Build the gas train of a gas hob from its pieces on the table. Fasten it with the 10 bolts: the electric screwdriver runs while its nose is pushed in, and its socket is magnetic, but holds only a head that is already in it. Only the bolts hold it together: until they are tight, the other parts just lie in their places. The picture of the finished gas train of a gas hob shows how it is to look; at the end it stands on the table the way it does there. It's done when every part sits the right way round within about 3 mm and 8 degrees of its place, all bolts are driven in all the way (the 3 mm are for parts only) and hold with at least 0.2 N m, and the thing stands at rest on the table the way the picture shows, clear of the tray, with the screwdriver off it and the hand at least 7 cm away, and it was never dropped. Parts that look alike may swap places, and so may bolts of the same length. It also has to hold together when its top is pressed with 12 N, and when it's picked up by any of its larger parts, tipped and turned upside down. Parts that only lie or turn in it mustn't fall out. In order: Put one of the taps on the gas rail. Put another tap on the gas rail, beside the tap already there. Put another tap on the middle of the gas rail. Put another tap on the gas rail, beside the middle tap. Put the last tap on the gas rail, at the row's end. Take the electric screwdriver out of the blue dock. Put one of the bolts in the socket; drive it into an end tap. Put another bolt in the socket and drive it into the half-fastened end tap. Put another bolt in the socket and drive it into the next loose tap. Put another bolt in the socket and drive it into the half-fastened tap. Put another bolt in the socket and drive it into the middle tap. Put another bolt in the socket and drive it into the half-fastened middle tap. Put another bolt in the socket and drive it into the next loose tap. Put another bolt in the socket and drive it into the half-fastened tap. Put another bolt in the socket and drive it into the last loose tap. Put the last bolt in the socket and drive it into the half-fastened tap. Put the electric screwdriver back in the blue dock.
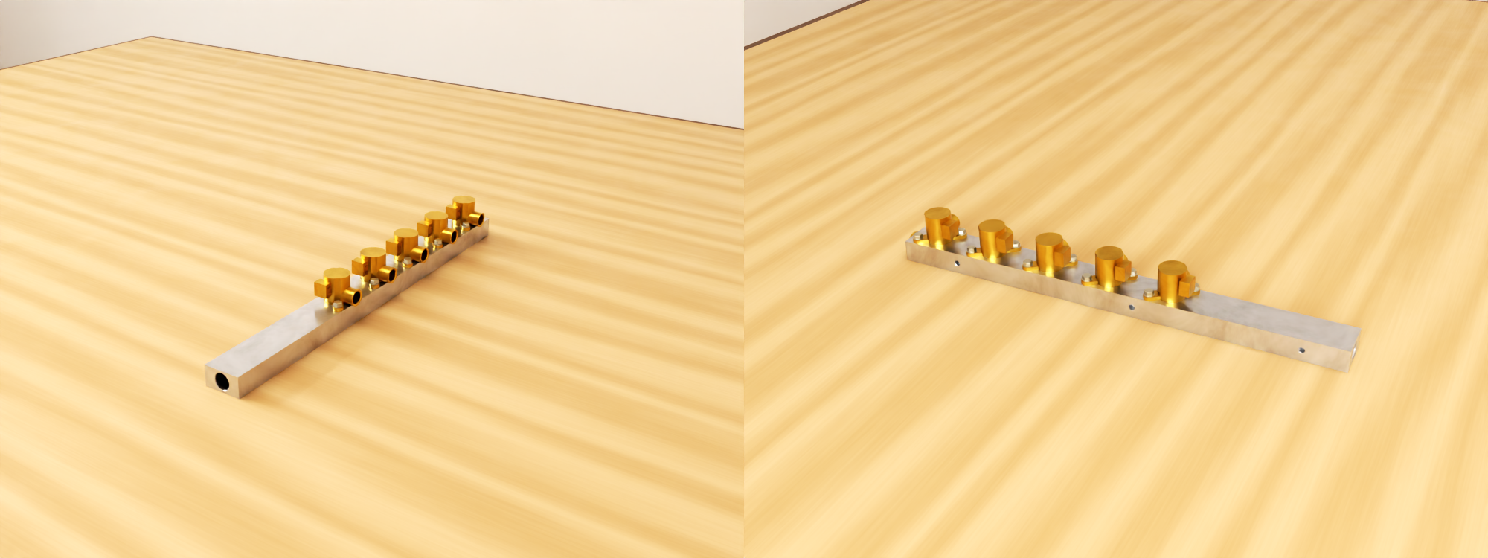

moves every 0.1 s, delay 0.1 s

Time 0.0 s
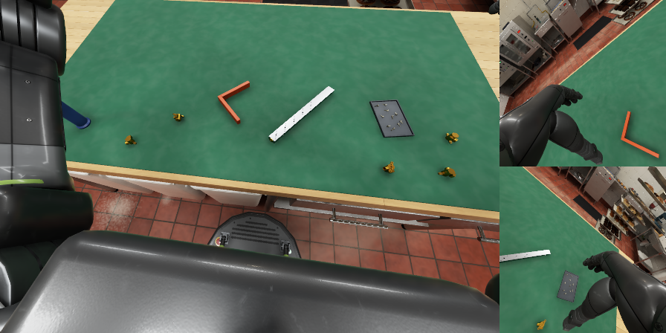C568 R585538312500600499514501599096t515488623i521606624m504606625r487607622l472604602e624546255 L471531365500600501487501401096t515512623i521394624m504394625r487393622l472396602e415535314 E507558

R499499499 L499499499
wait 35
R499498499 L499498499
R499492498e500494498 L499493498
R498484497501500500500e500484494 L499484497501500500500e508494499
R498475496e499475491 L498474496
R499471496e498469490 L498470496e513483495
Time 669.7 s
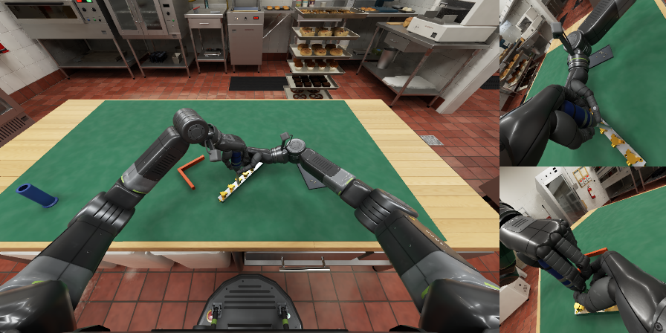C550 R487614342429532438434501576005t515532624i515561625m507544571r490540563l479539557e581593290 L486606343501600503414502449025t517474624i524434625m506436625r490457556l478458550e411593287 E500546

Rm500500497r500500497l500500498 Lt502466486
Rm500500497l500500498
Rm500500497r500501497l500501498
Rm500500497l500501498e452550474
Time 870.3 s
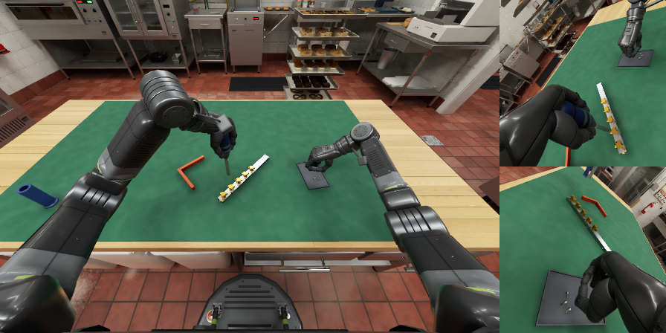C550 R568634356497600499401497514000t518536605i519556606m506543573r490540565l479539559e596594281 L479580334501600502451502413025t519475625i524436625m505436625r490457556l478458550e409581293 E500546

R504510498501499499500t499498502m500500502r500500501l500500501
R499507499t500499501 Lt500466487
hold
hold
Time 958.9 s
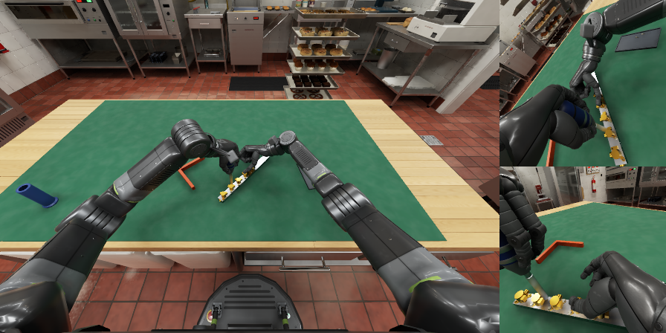C550 R489632360446569453430493571023t520520624i515573626m507543574r490540566l479539559e560593295 L480608342502600501451501413024t521474624i524436625m505436625r490457556l478458550e406593284 E500546

Rt492501501 Li498515495
Rt491501500
R499505497t489501500
Rt488501499
Rt487501499
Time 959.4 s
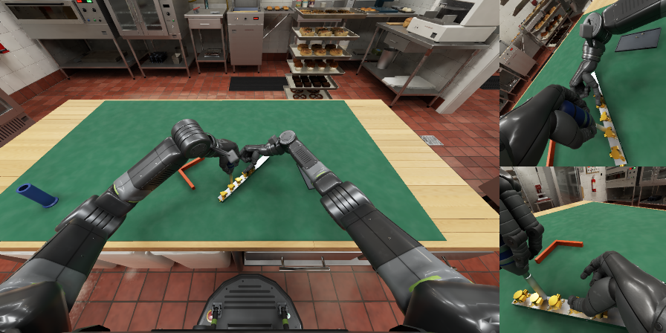C550 R489632361446569452430494571023t521520625i515573626m507543574r490540566l479539559e560593296 L480608342501600501451501413024t522474624i524436625m505436625r490457556l478458550e406593285 E500546

Rt486501499
hold
Rt485502499
Rt484502499
Rt484502498
Rt483503498
hold
Rt482503498
hold
Rt482504498
L500499501
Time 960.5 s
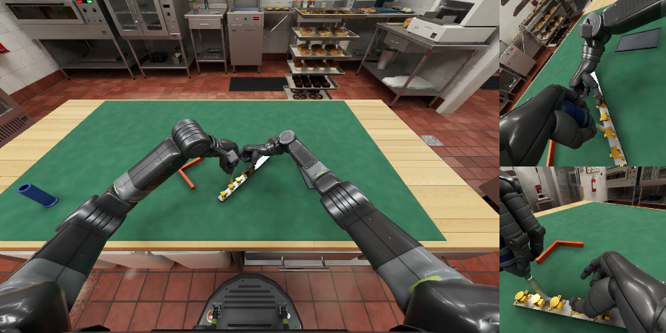C550 R489631361446569452430494571024t517519625i515573626m507543574r490540566l479539559e560593296 L480608342501600501451501413024t522474624i524436625m505436625r490457556l478458550e406593285 E500546

Rt481504497 L500499502
hold
Rt481504497 L500499501
Rt481505497 L500498501
L500497501
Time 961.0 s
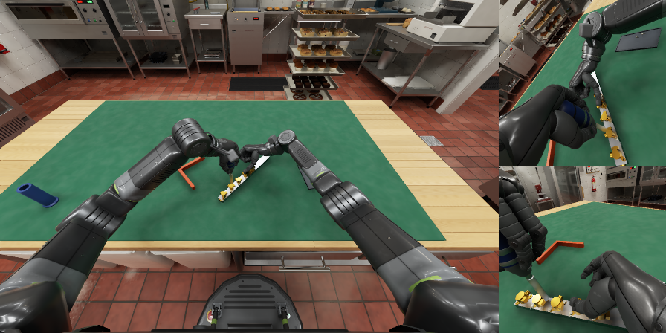C550 R489633360446569452430494571024t516519624i515573626m507543574r490540566l479539559e560594295 L480610342501600500451501413024t522474624i524436625m505436625r490457556l478458550e406594285 E500546

hold
L501497500
Rt480506497 L501496500
hold
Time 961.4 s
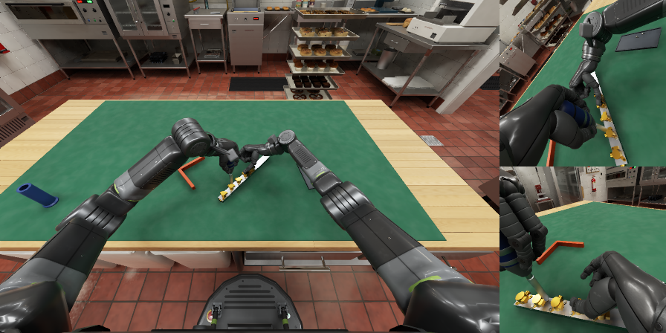C549 R493633364446569452429494570024t516519624i515573626m507543574r490540566l479539559e564595300 L484610346501600500452501413024t522474624i524436625m505436625r490457556l478458550e410594289 E500546

L501495501
hold
Rt481506497 L500497500
L500497500
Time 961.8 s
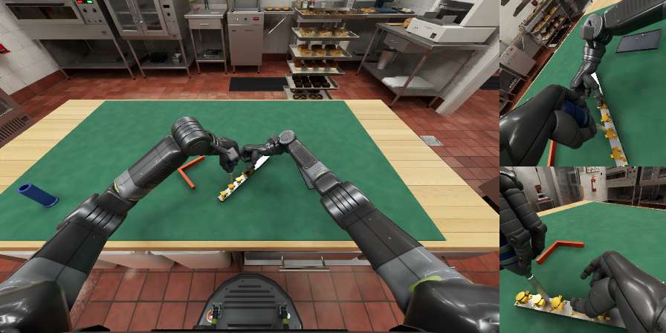C550 R489633360446569452430494571024t516520625i515573626m507543574r490540566l479539559e560594295 L481609342502600500451501413024t522474624i524436625m505436625r490457556l478458550e407594285 E500546

Rt482506497 L500494501
R502508499 L500490501
R502506499 L500483501
R501501499t483506497 L500477501m500516492
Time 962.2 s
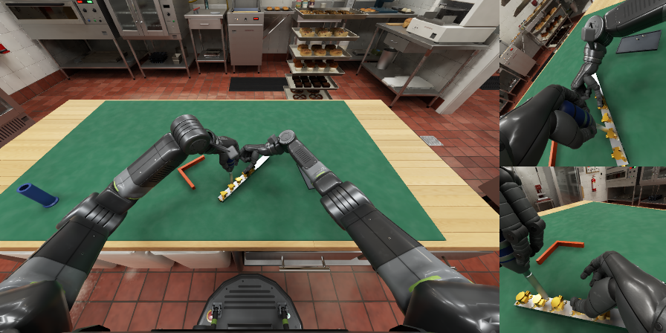C550 R489633360446569452430494571023t515520625i515573626m507543574r490540566l479539559e560594295 L480606342502600500451501413024t522474624i524436625m505436625r490457556l478458550e407592287 E500546

R502493499 L500470500
R502487499t487503497 L500467499
R502483499t493500499 L500464499
R500483498t508496502 L501464498
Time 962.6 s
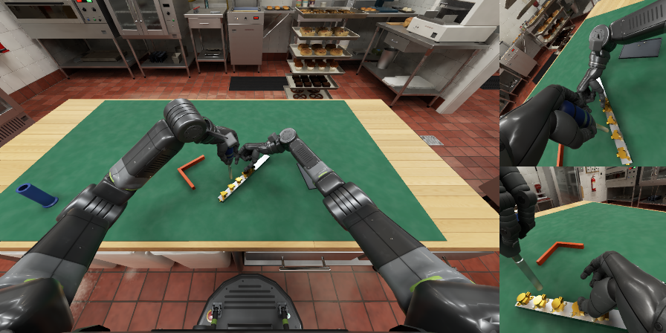C549 R493631364447570452429494571018t501526622i515573626m507543574r490540566l479539559e566595299 L484597346502600500452501413024t522474624i524436625m505436624r490457556l478458550e412588293 E500546

R501489498t513495503 L501467498
Rt513496502 L501472498
L500480499
L500487499
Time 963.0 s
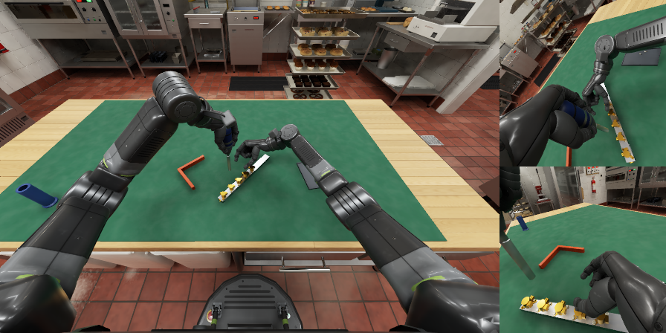C549 R493626364446570453429494570022t512521624i515573626m507543574r490540566l479539559e567595299 L484584346502600500451501413024t522474624i524436625m505436624r490457556l478458550e414582297 E500546

hold
Lt500467487
hold
hold
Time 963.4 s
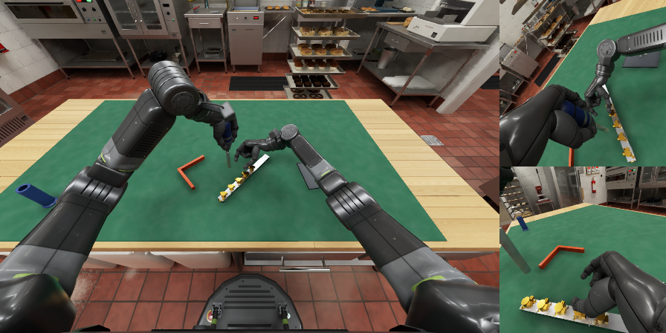C549 R493626363446570452429493570023t515520624i515573626m507543574r490540566l479539559e567595299 L484581346502600500451501413023t522474624i524436625m505436624r490457556l478458550e415580298 E500546

hold
hold
hold
Lt499467487
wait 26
Lt498467487
hold
hold
hold
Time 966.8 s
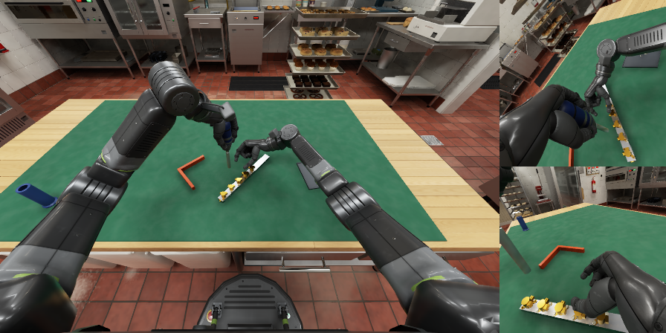C549 R493626363446570452429493570023t515520624i515573626m507543574r490540566l479539559e567595299 L484582346502600500451501413023t522474624i524436625m505436624r490457556l478458550e415580298 E500546

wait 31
Lm500517492
hold
hold
hold
hold
hold
hold
hold
hold
hold
hold
hold
hold
hold
hold
hold
hold
hold
hold
hold
hold
hold
hold
hold
hold
hold
hold
Ri500501500
Rt500495501i500506501
Rt500484501i500518501
Rt500474500i500524500
Rt501473498i501525497
hold
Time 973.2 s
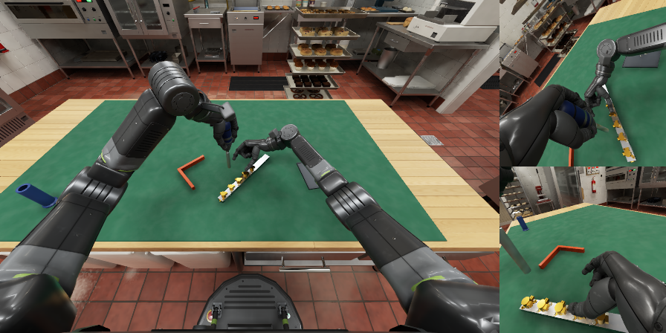C549 R493626363446570452429493570054t514500626i515595627m507543574r490540566l479539559e567595299 L484582346502600500451501413023t522474624i524436625m505436624r490457556l478458550e415580298 E500546

hold
hold
hold
hold
hold
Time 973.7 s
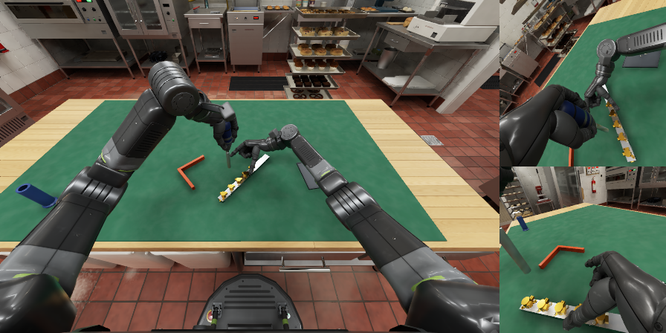C549 R493626363446570452429493570071t515488623i516606624m507543574r490540566l479539559e567595299 L484582346502600500451501413023t522474624i524436625m505436624r490457556l478458550e415580298 E500546

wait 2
R503499499501499499500t500509501i500496501
R508499499502498499500t500515501i500490501
R516499499504496498500t500515499i500489501
R526500499507493497500t499511494i499487497
R536501500510489496500t500511487i500486488
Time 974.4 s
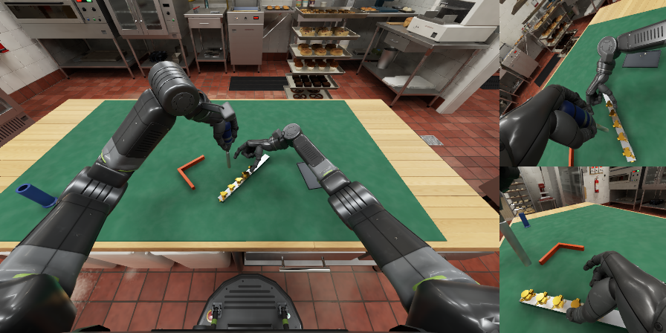C549 R499627364451574453425492566048t515505622i515592625m507543574r490540566l479539559e570594299 L484582346502600500451501413023t522474624i524436625m505436624r490457556l478458550e415580298 E500546

R543502500512487496500t501511485i501486483e516487504
R547501500513486495500t501510488i501490486
R551501500514485494500t501512494i501490494
R551501499514484494500t501513498i501490499
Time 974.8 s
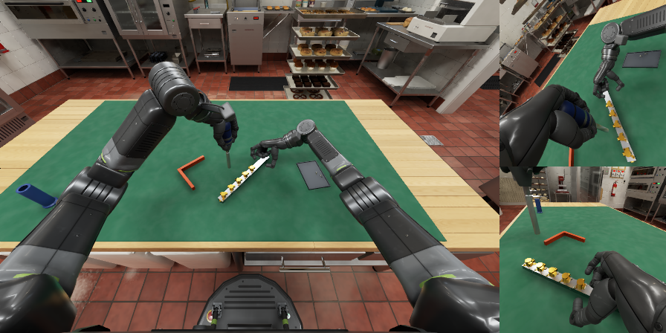C549 R515629364463583458415487551028t516517608i516577608m507543574r490540566l479539559e575590300 L484582346502600500451501413023t522474624i524436625m505436624r490457556l478458550e415580298 E500546

R550502499514485494500t501512499i501488500
R548502499513485494500t501507500i502489500
R549502499513485494500i501495500
R549502499514485494500t500502500i500496500
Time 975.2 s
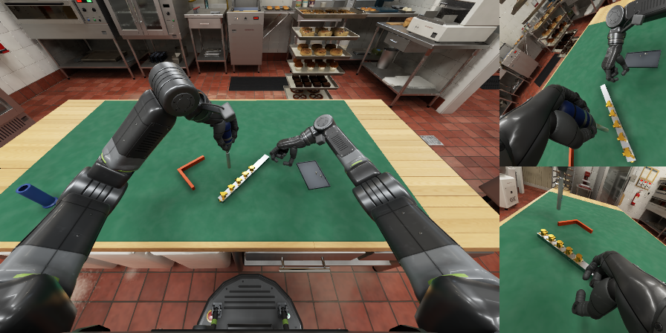C550 R535628361479593471405487527008t518530607i518562608m507543574r490540566l479539559e579583296 L480580342501600500451501413023t522474624i524436625m505436624r490457556l478458550e410578295 E500546

R550502499514485494500t500498499i500498499
R551503498514485494500t500501497i501491496m500500498r500500498l500500499
R550503498513485494500t501509495i503486493m500500497r500500497l500500497
R547504498512485494500t501516493i503484491m500500497l501500497
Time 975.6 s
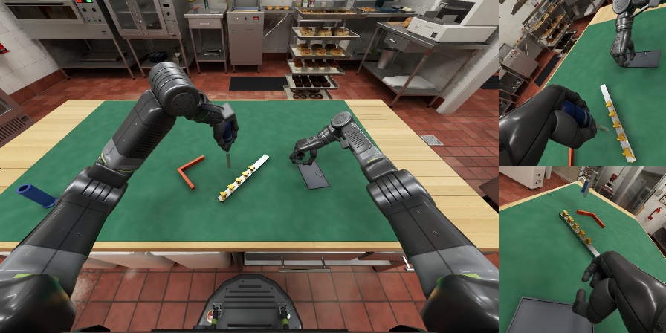C550 R556630362491599486400492504001t518533604i519554605m507543572r490540564l479539558e586580295 L480580342501600500451501413023t522474624i524436625m505436624r490457556l478458550e410578295 E500546

R541506498511487495500i502491495m500500497r500500497
R533510497509490496500t499496504i498511506m500500503r500500502l500500502
R523512497507493497500t500495504i498510505m500500502r500500502l500500502
R514512498504496498500
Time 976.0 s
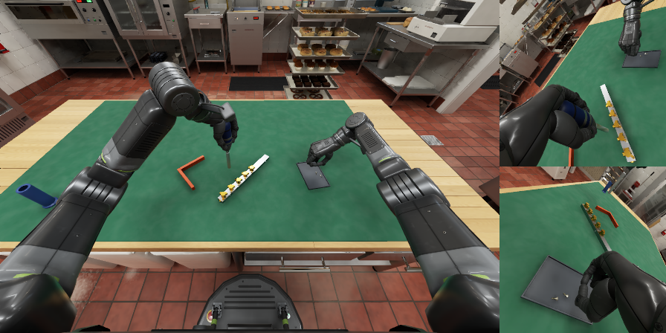C550 R570634362497600498401497489000t517536605i519557607m507543573r490540565l479539558e589578294 L480580342501600500451501413023t522474624i524436625m505436624r490457556l478458550e410578295 E500546

R506510498m499500502r500500502l500500501
R501506499r500500501l500500501
hold
hold
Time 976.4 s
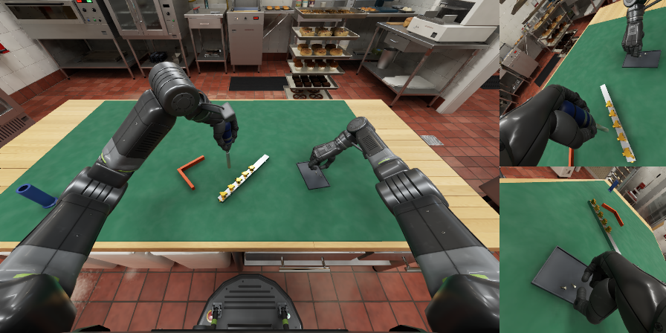C550 R572638362498600500401498487003t518534606i518560608m506543574r490540566l479539559e588578295 L480580342501600500451501413023t522474624i524436625m505436624r490457556l478458550e410578295 E500546

hold
R499498498
hold
hold
hold
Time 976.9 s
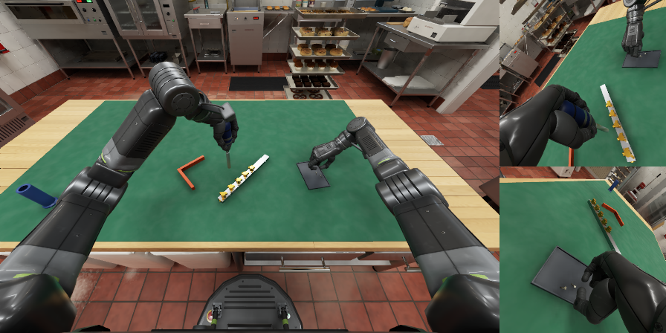C550 R572638362498600500401498487003t518534607i518560608m506543574r490540566l479539559e588578295 L480580342501600500451501413023t522474624i524436625m505436624r490457556l478458550e410578295 E500546

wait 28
R499500498
R499502497
R499504496
R499505496
R499504496
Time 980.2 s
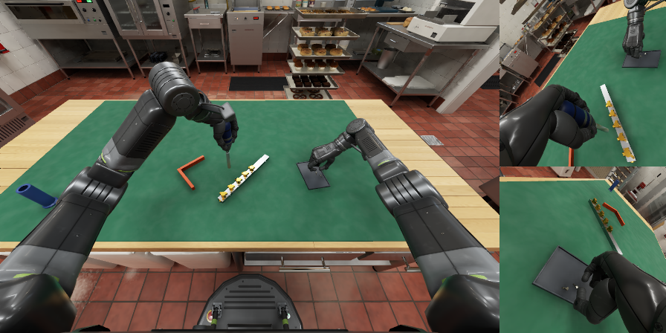C550 R572640362498600500401498487003t518534607i518560608m506543574r490540566l479539559e589580294 L480580342501600500451501413023t522474624i524436625m505436624r490457556l478458550e410578295 E500546

R499504496
R499504496
R499504497
R500503498
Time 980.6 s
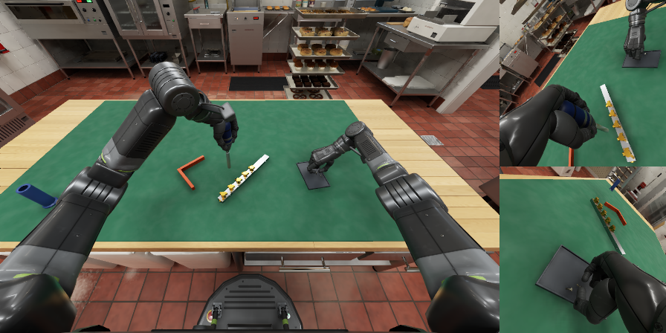C550 R572642361498600500401498487003t518534607i518560608m506543574r490540566l479539559e589581293 L480580342501600500451501413023t522474624i524436625m505436624r490457556l478458550e410578295 E500546

R500504499
R499504499
R499504499
R499504498
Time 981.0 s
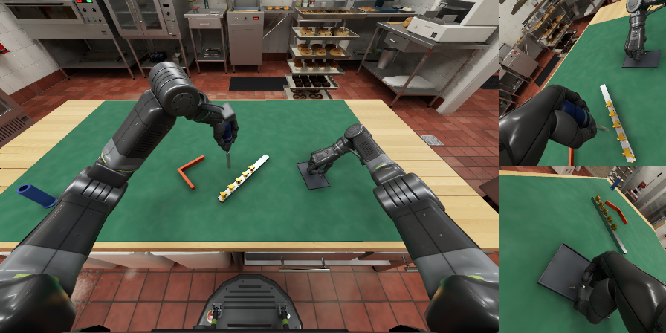C550 R572644361498600500401498487003t518534606i518560608m506543574r490540566l479539559e588581294 L480580342501600500451501413023t522474624i524436625m505436624r490457556l478458550e410578295 E500546

R499498498
hold
R500498499
hold
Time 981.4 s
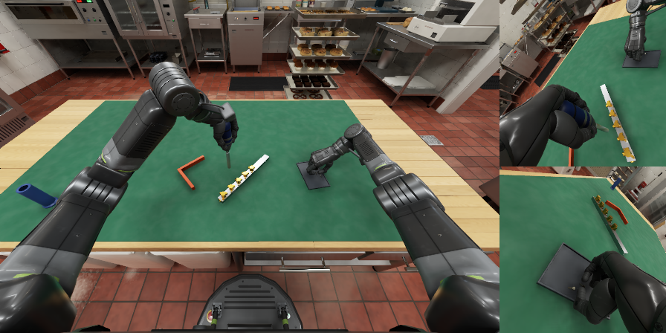C550 R572644361498600500401498487003t518534606i518560608m506543574r490540566l479539559e588581294 L480580343501600500451501413023t522474624i524436625m505436624r490457556l478458550e410578295 E500546

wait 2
R499499498
R499501498
R500503499
R500503499
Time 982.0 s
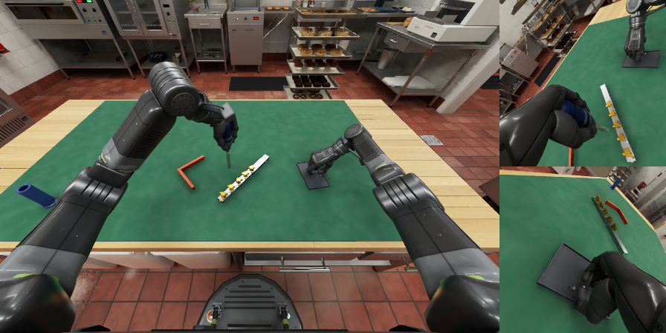C550 R572644361498600500401498487003t518534606i518560608m506543574r490540566l479539559e587581294 L480580342501600500451501413023t522474624i524436625m505436624r490457556l478458550e410578295 E500546

Rt499500500i500499500
R500502498t499503499i500497499m500500499
Rt500505498i501495498m501500497r500500497l500500498
Rt500506498i501494497l501500497
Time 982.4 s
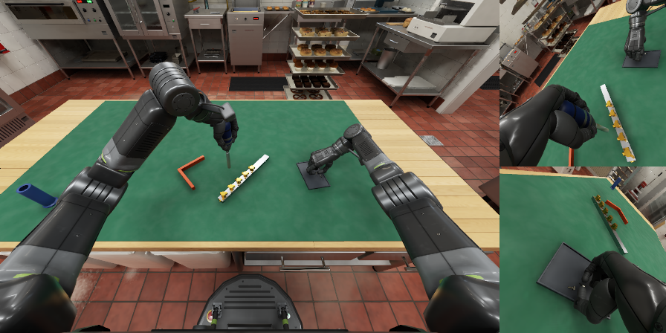C550 R572644361498600500401498487000t518536605i519558607m506543573r490540565l479539559e587581294 L480580343501600500451501413023t522474624i524436625m505436624r490457556l478458550e410578295 E500546

R500501498m500500497r500500497
Rt500503499m500500497r500500497l501501497
Rt500503499i500498500m500500497r500500497
R499501498m500500497l500500498
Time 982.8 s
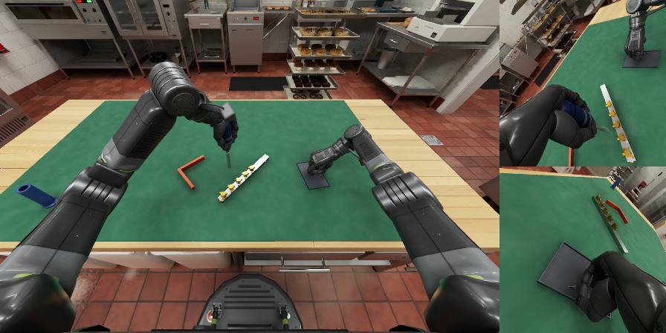C550 R572644361498600500401498487000t518540604i519554605m507543569r490540561l479540555e587581294 L480580343501600500451501413023t522474624i524436625m505436624r490457556l478458550e410578295 E500546

Rt500503500i500497500m500500497r500501497l500500498
R499501498m500500497l500500498
Rt501504499m500500497r500501497l500501498
R499502498i501496499l500501498
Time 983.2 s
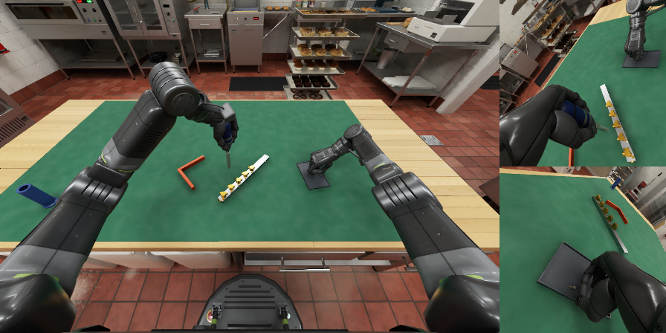C550 R572644361498600500401498487000t518540605i519553606m507543565r490541558l479540553e587581294 L480580343501600500451501413023t522474624i524436625m505436624r490457556l478458550e410578295 E500546

Rm500501498r500501498
Rl500501499 Li498514495
Ri500497498r500501499
Rm500501499r500502499
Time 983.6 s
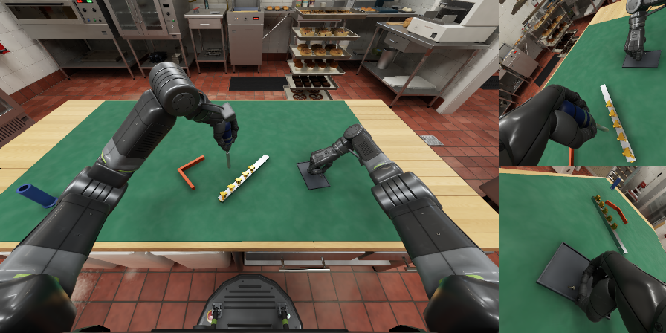C550 R572644361498600500401498487000t518540605i520553606m507544564r490542556l478541551e587581295 L480580343501600500451501413023t522474624i524436625m505436624r490457556l478458550e410578295 E500546

Rl500501500
Re490509500
Rt500504499
R500501498t500503500
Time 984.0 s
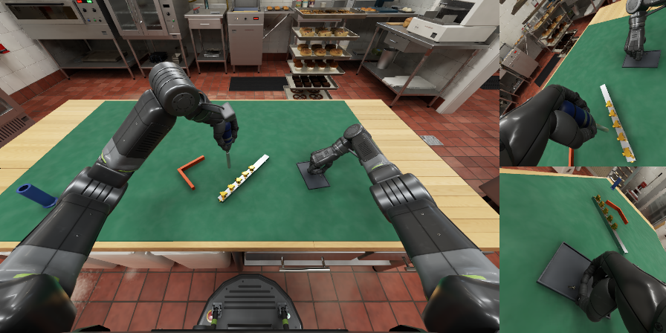C550 R572644361498600500401498487000t518540604i519553606m507545563r490543556l478542551e585583294 L480580343501600500451501413023t522474624i524436625m505436624r490457556l478458550e410578295 E500546

R500498498t500502500i500498499
R500493498
R500486498m500500501r499500501
R500479498t500501500i500498499r500499501l501499501
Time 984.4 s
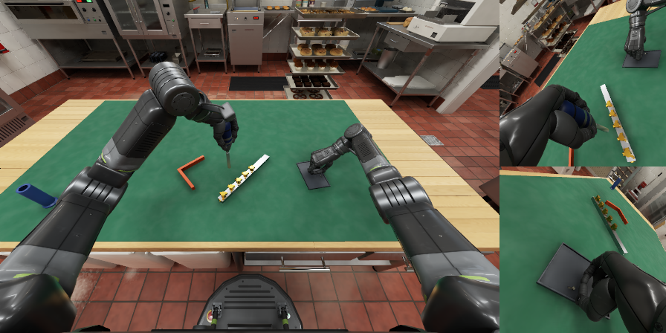C550 R572642361498600500401498487000t518540605i519554607m507545563r490543556l478542551e586584293 L480580343501600500451501413023t522474624i524436625m505436624r490457556l478458550e410578295 E500546

R500476498m500500502r500499502
R500479499l501499502
R500485499m500499502
R499491499r500500501
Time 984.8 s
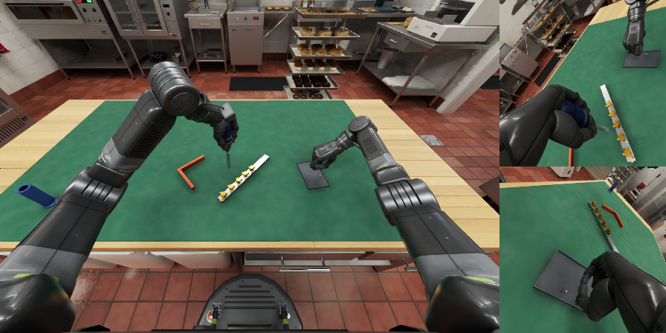C550 R572634361498600500401498487000t518540605i519554607m507545565r490542558l479541553e589583292 L480580342501600500451501413023t522474624i524436625m505436624r490457556l478458550e410578295 E500546

hold
Ri501497498
hold
hold
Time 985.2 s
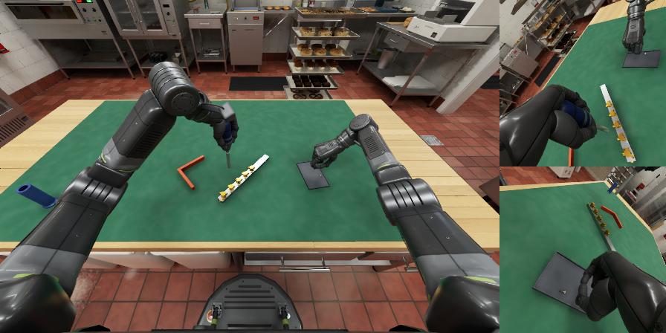C550 R572634361498600500401498487000t518540605i519553607m507544566r490542559l479541553e589583292 L480580342501600500451501413023t522474624i524436625m505436624r490457556l478458550e410578295 E500546

hold
hold
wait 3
R498498498501500500500
R495496498502501499500
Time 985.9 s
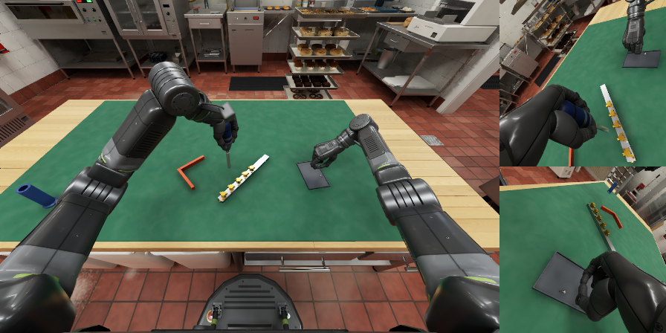C550 R572634361498600500401498487000t518540605i520553607m507544566r490542559l479541553e589583292 L480580342501600500451501413023t522474624i524436625m505436624r490457556l478458550e410578295 E500546

R492494496504502499500
R489491495507503498500
R486489493509504497500
R481486493511505496500
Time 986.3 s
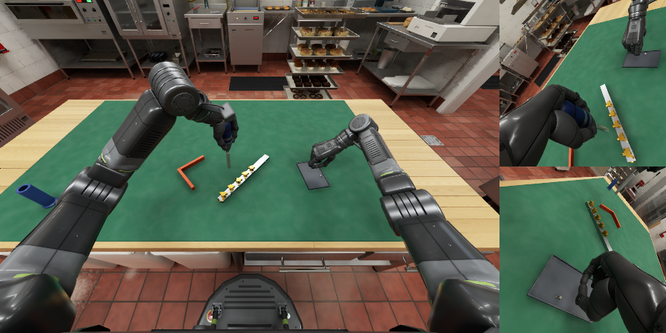C550 R569631360501600507400501490000t518540605i520553607m507544566r490542559l479541553e592588288 L480580342501600500451501413023t522474624i524436625m505436624r490457556l478458550e410578295 E500546

R477483492514506496500
R472481491517507495500
R470479490518508495500 L500497500
R467477489520509494500 L503496503500501500500
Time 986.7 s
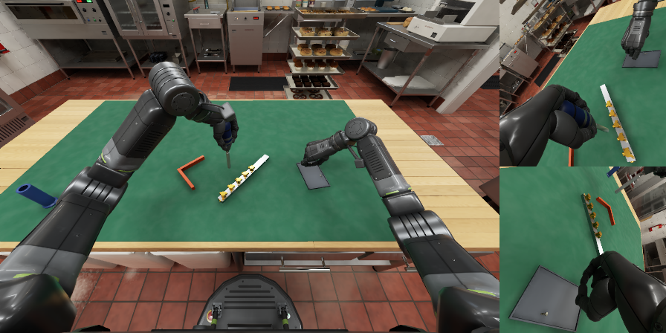C550 R558624357510595530401510502000t518540605i520553607m507544566r490542559l479541553e598597276 L480580343501600500451501413023t522474624i524436625m505436624r490457556l478458550e410578295 E500546

R466477489521509494500t500501500 L506493508500502500500
R465478489521509494500 L510490513500503500500
R466480492520509494500 L514487517501504500500
R464482494521509494500 L518484521501505499500
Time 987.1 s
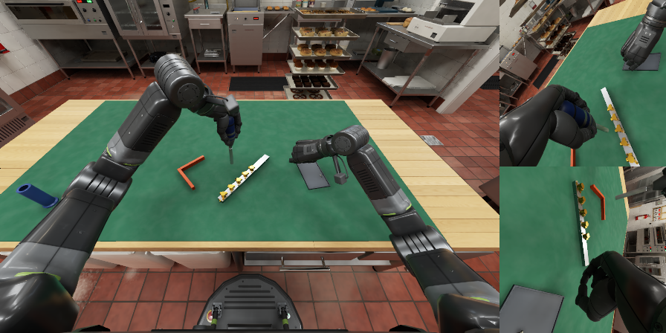C550 R545615355523581553403515519000t518540605i520553607m507544566r490542559l479541553e597603271 L484577348501600500448501415023t522474624i524436625m505436624r490457556l478458550e415575299 E500546

R464485496521509494500 L520482524500505499500
R464487499521509494500 L521480525500506499500
R463489502521509493500t500502499 L522480526500506500500
R464491504521509493500t500502499i499500501 L520481526501506500500m500517491
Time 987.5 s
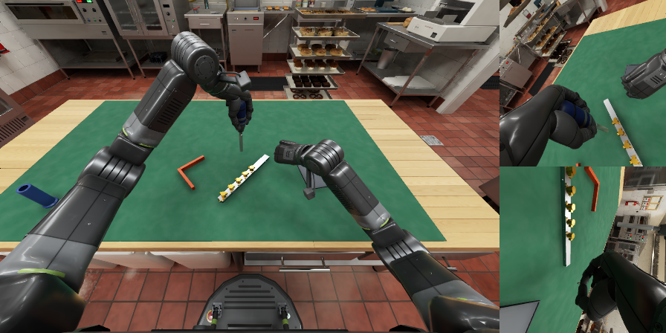C550 R531609355537561570408515536000t518540606i520552606m507544566r490542559l479541553e588609271 L493570358502600499441500419023t522474624i524436625m505436624r490457556l478458550e425567304 E500546

R463493506521509493500 L521482526501506499500
R507500498496498501500t500502499 L495501493500499500500
Rt500502499i500499500
hold
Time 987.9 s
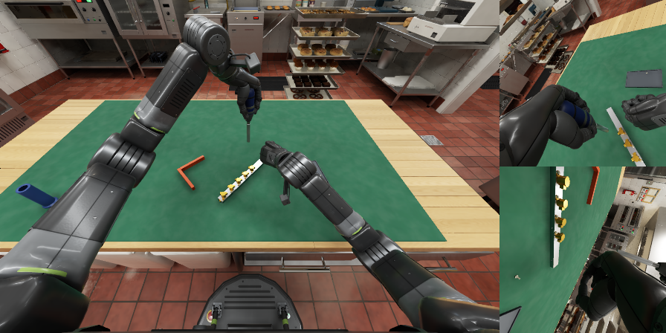C550 R529608356540557572409515539000t517541606i519552607m507544566r490542559l479541553e586610270 L494569360502600499440500420023t522474624i524436625m505436624r490457556l478458550e427566304 E500546

hold
hold
hold
hold
